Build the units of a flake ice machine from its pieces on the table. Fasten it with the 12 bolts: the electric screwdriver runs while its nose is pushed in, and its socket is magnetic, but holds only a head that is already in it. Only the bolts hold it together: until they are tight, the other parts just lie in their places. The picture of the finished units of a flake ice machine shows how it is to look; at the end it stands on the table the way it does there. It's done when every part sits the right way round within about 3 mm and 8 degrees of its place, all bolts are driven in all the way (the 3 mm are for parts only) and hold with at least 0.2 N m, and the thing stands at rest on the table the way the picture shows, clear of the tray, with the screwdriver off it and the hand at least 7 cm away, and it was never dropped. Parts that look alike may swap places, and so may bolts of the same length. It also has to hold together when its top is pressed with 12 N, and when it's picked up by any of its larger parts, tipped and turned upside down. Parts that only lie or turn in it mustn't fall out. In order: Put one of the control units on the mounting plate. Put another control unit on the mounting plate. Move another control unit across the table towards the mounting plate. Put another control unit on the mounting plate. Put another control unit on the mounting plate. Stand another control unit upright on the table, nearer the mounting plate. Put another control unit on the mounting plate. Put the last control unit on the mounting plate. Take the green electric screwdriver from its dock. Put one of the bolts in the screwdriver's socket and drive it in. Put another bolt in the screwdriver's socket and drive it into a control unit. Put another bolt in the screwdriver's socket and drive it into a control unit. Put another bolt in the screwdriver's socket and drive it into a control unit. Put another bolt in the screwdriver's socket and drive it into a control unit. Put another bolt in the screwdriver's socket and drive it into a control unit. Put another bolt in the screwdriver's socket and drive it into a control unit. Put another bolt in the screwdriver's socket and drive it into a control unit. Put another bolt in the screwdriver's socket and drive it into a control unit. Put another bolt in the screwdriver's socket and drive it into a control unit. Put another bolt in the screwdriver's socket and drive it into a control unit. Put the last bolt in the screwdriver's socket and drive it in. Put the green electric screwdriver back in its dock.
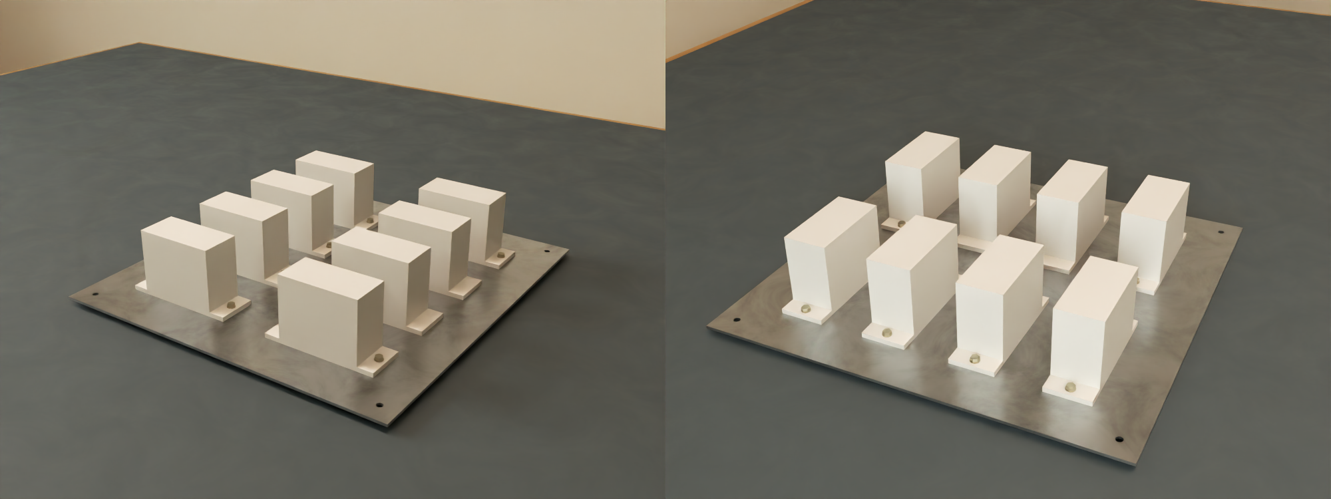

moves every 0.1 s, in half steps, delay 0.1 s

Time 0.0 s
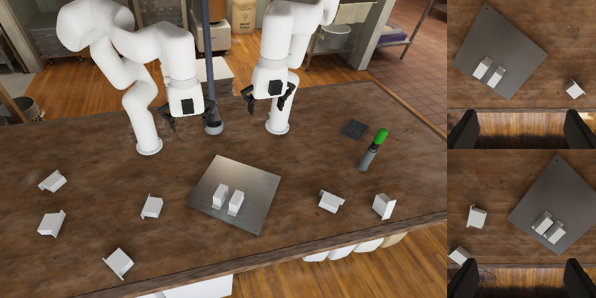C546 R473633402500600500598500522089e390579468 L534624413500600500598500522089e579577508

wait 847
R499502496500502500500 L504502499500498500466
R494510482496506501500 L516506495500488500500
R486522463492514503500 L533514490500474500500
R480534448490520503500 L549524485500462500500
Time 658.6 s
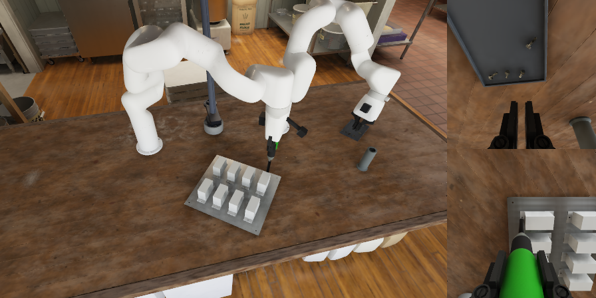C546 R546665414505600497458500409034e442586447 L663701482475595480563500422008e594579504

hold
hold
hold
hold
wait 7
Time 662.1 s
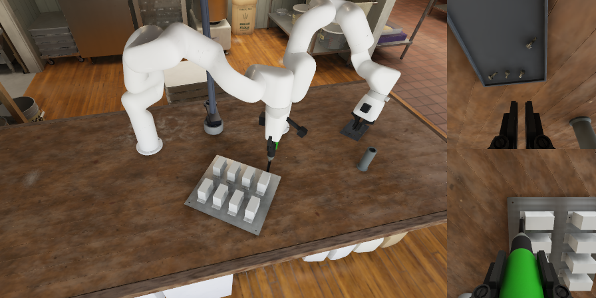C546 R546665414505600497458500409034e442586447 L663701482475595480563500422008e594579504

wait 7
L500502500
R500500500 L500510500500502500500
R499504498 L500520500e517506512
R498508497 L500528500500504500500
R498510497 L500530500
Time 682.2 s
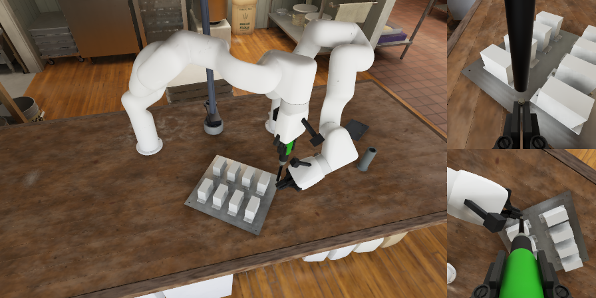C546 R551645390504600496425500434034e453596439 L555697391416550481478500598002e592586471

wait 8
R500500500
R500506500
R500512500
R500518500
R498520501
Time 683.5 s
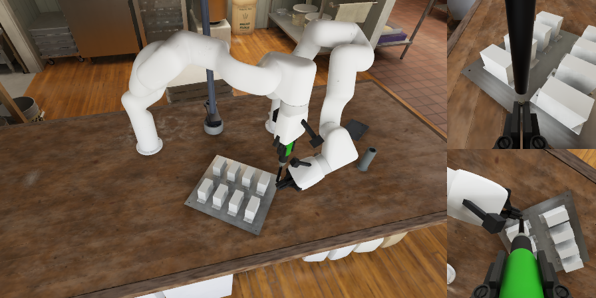C546 R551646390504600496425500434034e453596439 L555697391416550481478500598002e592586471

R500518503
R501512502 L500498500
R501508502
R500506500
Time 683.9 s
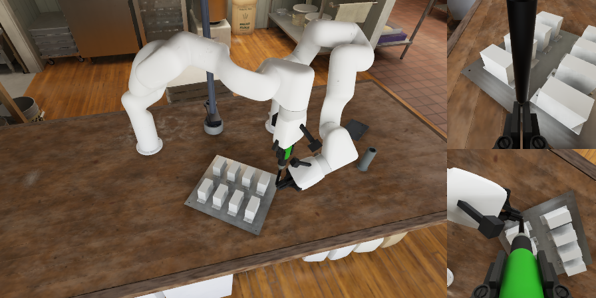C546 R551650390504600496425500434034e452595439 L555697391416550481478500598002e592586471

R500502497
R500502497
R503500500
R502500503
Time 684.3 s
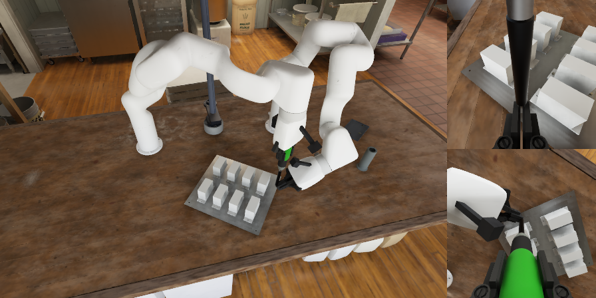C546 R551652390504600496425500434034e453595439 L554697391416550481478500598002e592586471

R499500506
R495500504
R496500498
R499500496501498502500
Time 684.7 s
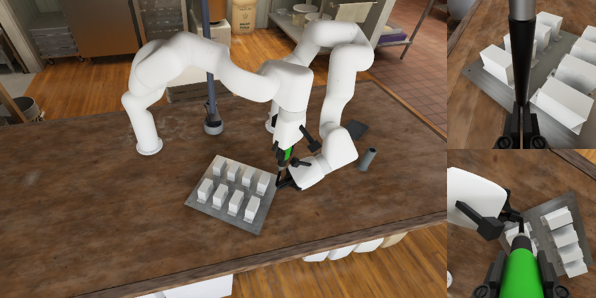C546 R551652391504600495425500434034e452595440 L554697392416550482478500598002e592586471

R500500497501488502500
R501500502500482500500
R501502502500502500500
R501502502500524500500
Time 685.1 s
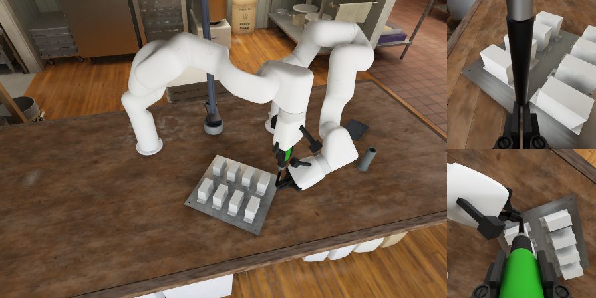C546 R551652390504600496430500429034e452595439 L554697391416551481478500598002e592586471

R500502500500522500500
hold
L499498498500500503500
hold
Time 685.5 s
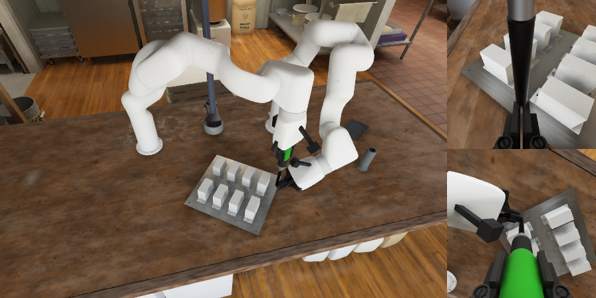C546 R551652390503600496422500438034e453595439 L555697391416551481478500598002e592586471

hold
hold
hold
hold
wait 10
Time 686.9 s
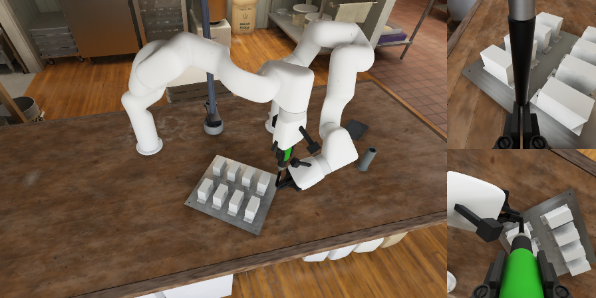C546 R551652390503600495422500438034e453595439 L554697391415550481478500598002e592586471

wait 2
L500498500500500500514
L500500500500500500503
hold
L514498505
L535498509503498500500
R500492497 L559490520512490499497
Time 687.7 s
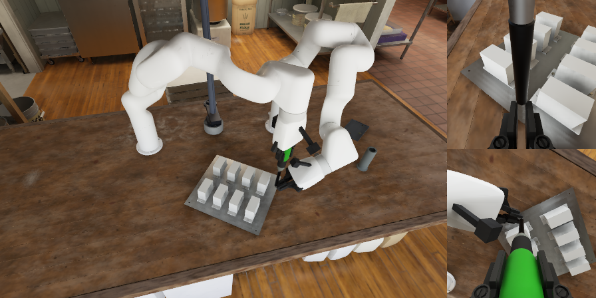C546 R551652391503600496422500438034e453595439 L555697392415550482479500598008e593586471

R500480497 L567476537525480496500
R498468501499498498500 L569464550535470493505
R497464502500496500500 L564462557542466495500
R491468502500492500500 L564468559546462497500
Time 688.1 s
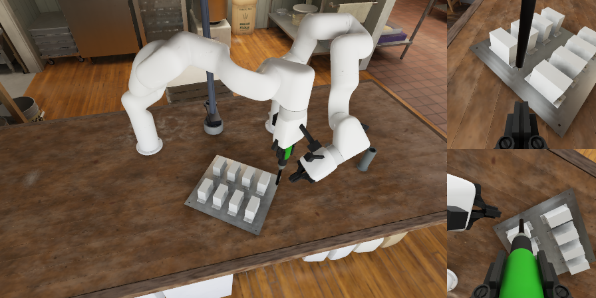C546 R551649390504600496422500438034e453595439 L569692399420556478465485592000e588582480

R487478503500488500500 L560480555543462497500
R484488505500484500500 L554488554542464498500
R482492506500482500500 L554490554540464499500
R482496506500482500500 L549494550537464499500
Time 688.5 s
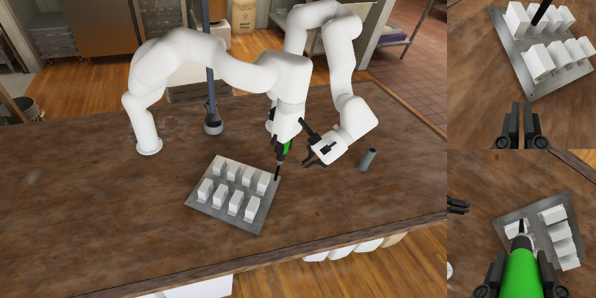C546 R548645391504600496428500431034e450593440 L582687411428565476440459569005e579577492

R481498505500480500500 L552496548536464497500
R482498506500480500500 L550498545533466500500
R482496506500482500500 L547498544531466501500
R481498508500482500500 L546498543530466500500
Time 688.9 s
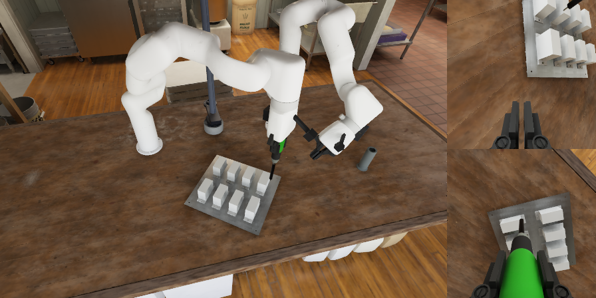C546 R544644392505600496439500421034e446590442 L593686422435572475425445537005e574576497

R479498506500480500500 L546500543528466501500
R481506508500480500500 L545500541528466501500
R479516506500482500500 L545498541527464499500
R482530503501486502500 L542498538526466500500
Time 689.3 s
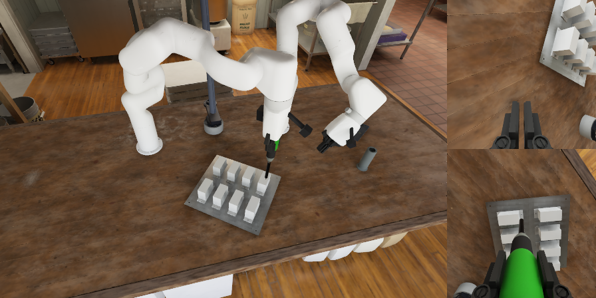C546 R540645394505600497451500413034e441587444 L603686432441577475420440503005e571576500

R490542503500490500500 L545502541527464502500
R496548501 L545500541526464500500
R500542500 L547500542527462499500
R501536502 L550502545528460501500
